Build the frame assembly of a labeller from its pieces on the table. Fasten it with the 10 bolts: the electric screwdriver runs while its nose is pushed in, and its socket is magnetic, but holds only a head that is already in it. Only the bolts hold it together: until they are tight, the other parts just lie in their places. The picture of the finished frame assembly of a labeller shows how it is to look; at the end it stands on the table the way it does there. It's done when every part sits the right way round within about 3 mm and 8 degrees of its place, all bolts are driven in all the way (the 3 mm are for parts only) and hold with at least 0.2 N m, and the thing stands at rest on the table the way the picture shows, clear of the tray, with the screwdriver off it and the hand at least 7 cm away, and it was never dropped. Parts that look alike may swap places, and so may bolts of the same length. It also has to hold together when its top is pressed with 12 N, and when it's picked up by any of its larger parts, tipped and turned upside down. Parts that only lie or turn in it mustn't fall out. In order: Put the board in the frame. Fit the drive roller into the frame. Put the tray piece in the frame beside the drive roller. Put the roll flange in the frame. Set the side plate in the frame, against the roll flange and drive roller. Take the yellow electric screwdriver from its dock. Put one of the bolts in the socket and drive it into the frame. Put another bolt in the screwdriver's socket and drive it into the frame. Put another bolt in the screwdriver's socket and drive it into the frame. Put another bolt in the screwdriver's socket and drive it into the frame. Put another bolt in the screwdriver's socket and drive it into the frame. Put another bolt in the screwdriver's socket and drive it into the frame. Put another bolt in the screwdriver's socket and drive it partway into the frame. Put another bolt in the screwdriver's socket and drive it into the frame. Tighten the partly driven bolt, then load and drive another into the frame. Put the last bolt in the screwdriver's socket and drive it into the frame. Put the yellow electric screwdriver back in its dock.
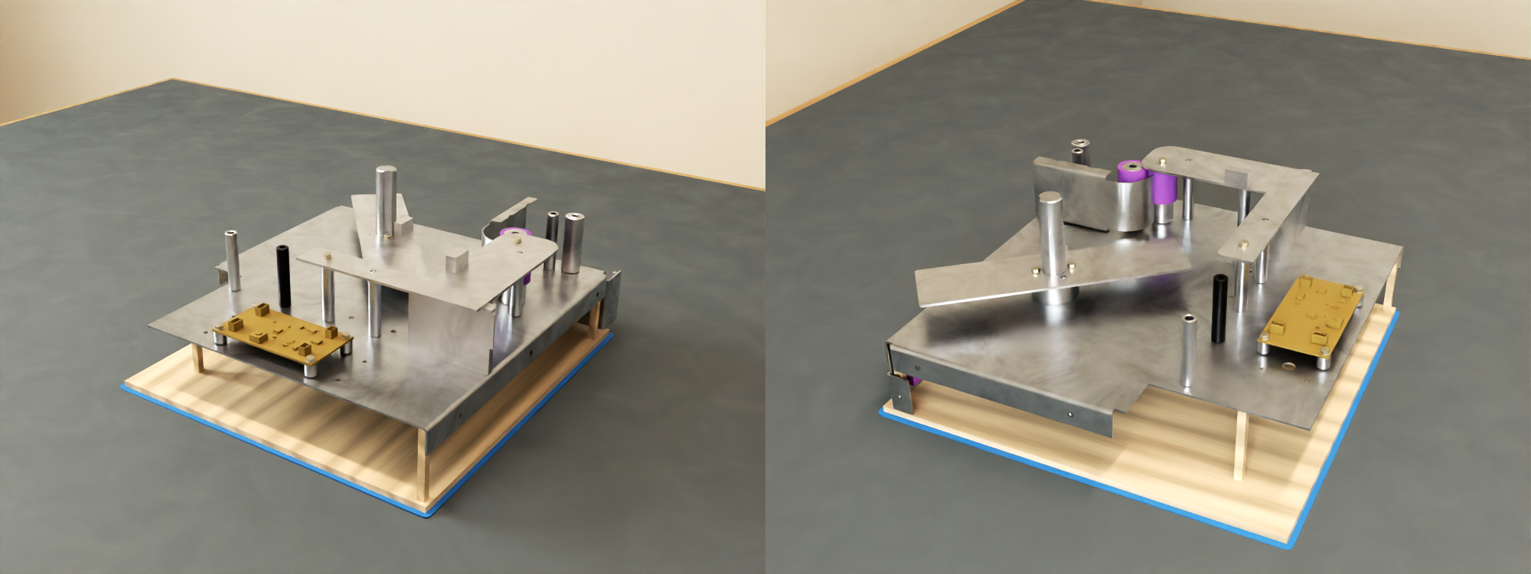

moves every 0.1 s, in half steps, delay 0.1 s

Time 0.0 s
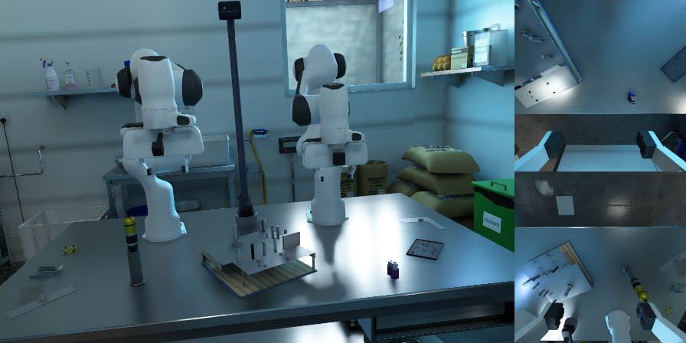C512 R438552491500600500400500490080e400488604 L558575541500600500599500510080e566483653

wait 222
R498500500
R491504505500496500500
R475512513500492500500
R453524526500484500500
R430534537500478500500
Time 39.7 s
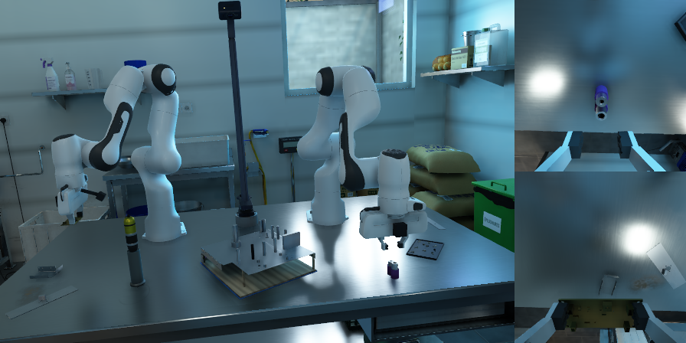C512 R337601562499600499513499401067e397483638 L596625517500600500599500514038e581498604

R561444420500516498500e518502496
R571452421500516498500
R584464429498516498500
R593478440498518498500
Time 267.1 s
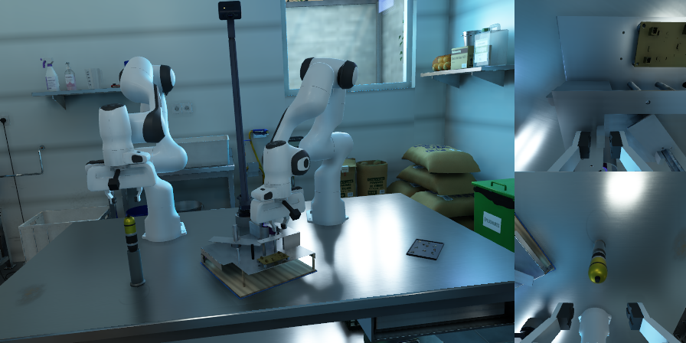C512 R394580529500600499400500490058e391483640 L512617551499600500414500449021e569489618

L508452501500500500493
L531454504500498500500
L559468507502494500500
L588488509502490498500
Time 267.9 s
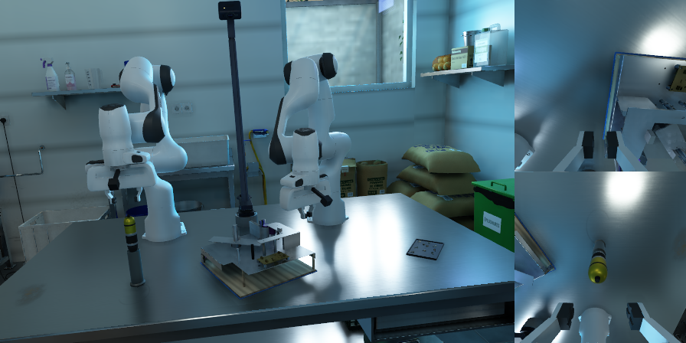C512 R394580529501600499400500490058e391483640 L539609554499600500419499441014e555484642

L611508505500488498500
L609512505502488498500
L612516506502488498500
L614516508500488498500
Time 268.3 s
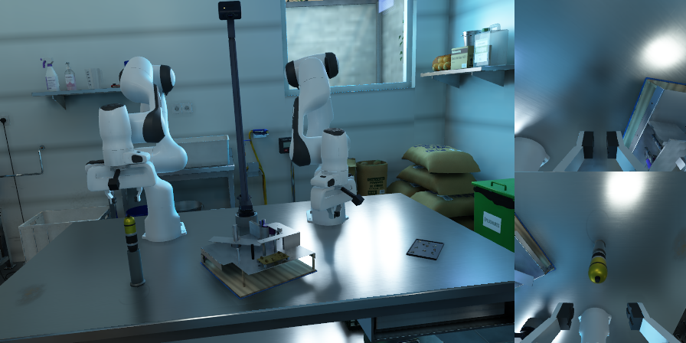C512 R394580529500600499400500490058e391483640 L563611555499600501424500435014e557484643

L616516510500488498500e526500479
L616516510500488498500
L616518506500488498500
L615518504500488498500
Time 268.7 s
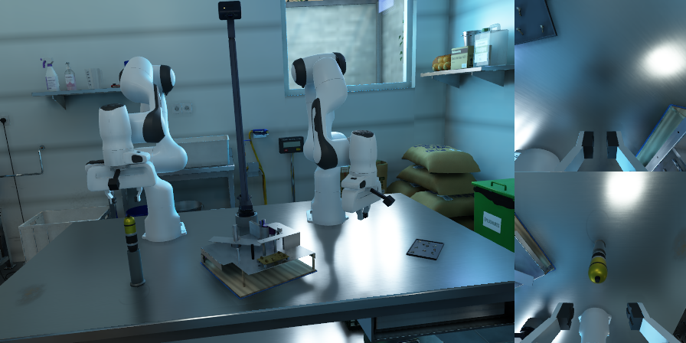C512 R394580529500600499400500490058e391483640 L587614557499600500430500428014e563484639

L613518504500488500500
L612516506500488500500
L614516510500488498500
L616514510500488498500
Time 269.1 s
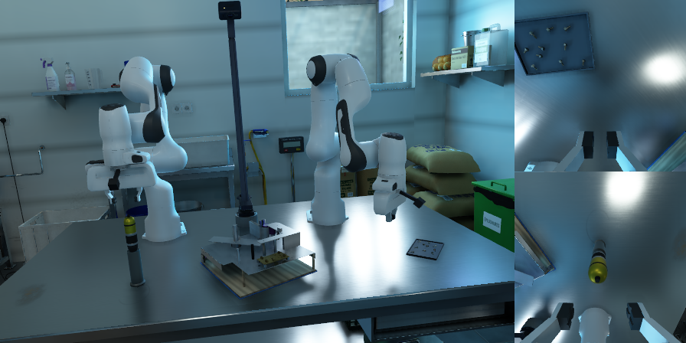C512 R394580529500600499400500490058e391483640 L611618558499600501436500423014e577485633

L614514510500488498500
L602518508500490498500
L583524506500492498500
L551522504
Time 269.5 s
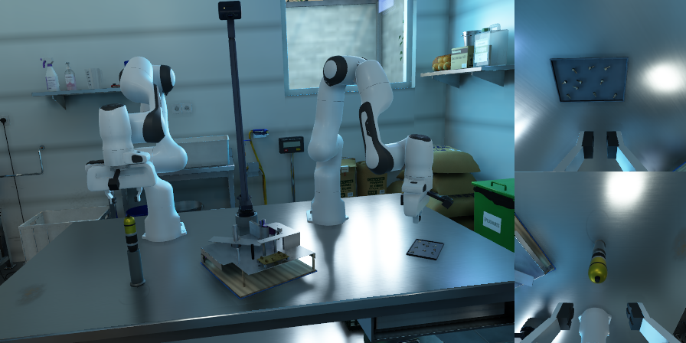C512 R394580529500600499400500490058e391483640 L634621560500600501442500418014e591488630

L520514500
L502506498
hold
L500500500500500500500
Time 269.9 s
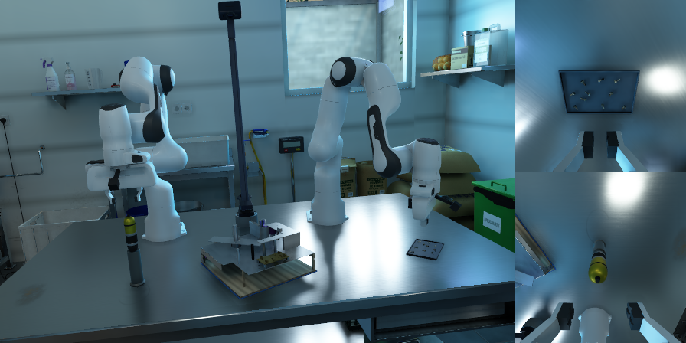C512 R394580529500600499400500490058e391483640 L638624561500600501443500418014e597490628

R500500500
hold
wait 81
R500502500 L500504498500502500497
R502508498 L496514497500508500500
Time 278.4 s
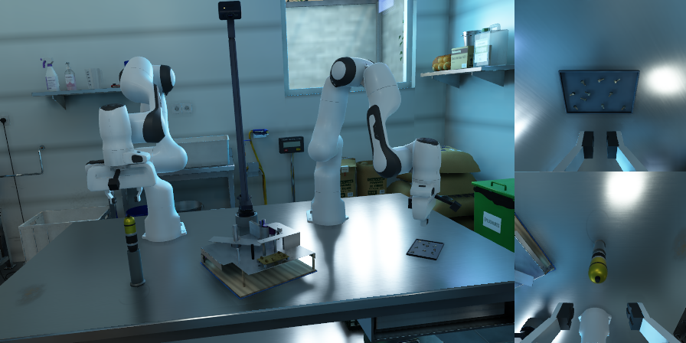C512 R394580529500600499400500490058e391483640 L638624561500600501443500418014e597490628

R504522498 L491530495500516500507e529514492
R506544499 L485552490500528500500
R506564499 L482562488500536500500
R504572501 L483552490500530500500
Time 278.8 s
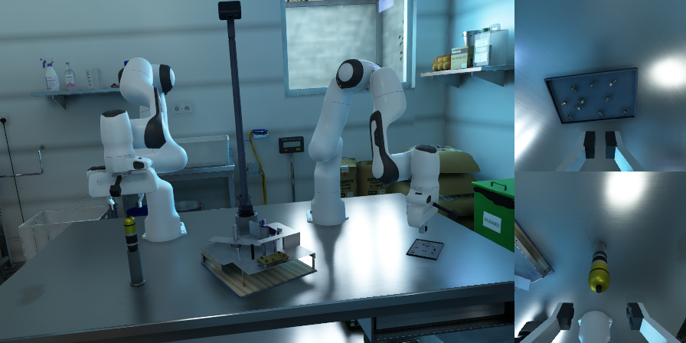C512 R395587529500600500400500490058e391482637 L636632559500600501431501428011e602493626

R500568502 L491532495498518500500
R500554502 L496514497498508500500
R502536500
R502518500 L500498500500500500500
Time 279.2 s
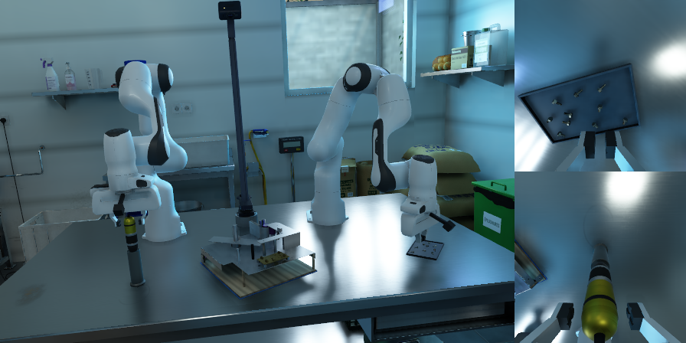C512 R395599529500600500400500490058e391482627 L634638558500600500423500436011e608497622

R502508498500500500460
R500504498500500500460 L500500500
R500502500500500500460
R500500500500500500460
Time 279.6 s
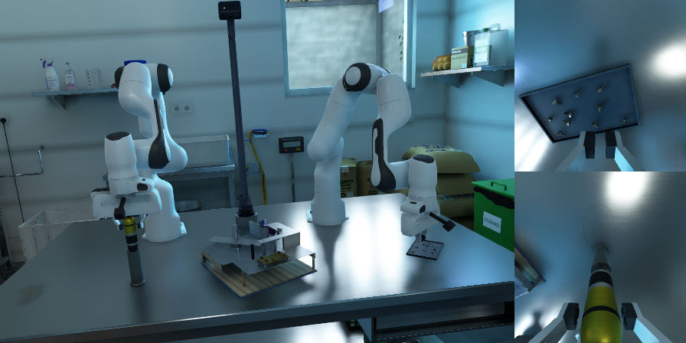C512 R395601529500600500400500490039e392483625 L634638558500600501423500436011e608497622

R500500500500500500490
R500500500500500500490
R500500500500500500490
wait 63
L500506500
L500512502500502500500
L500522502500504500500
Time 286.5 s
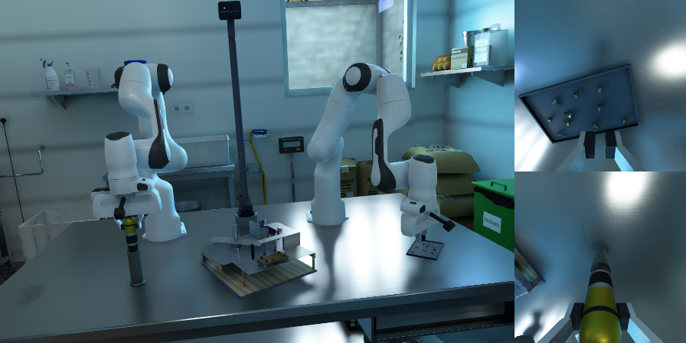C512 R395601529500600499400500491035e392483625 L634638558500600501423500436011e608498622

L500530500500504500500
L498532500500504500500
L500524500
L502514500
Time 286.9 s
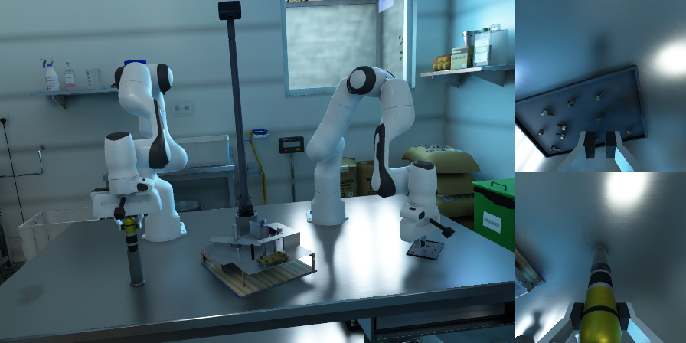C512 R395601529500600499400500490035e392483625 L634644558500600501421501439011e611501619

L502510500
hold
hold
hold
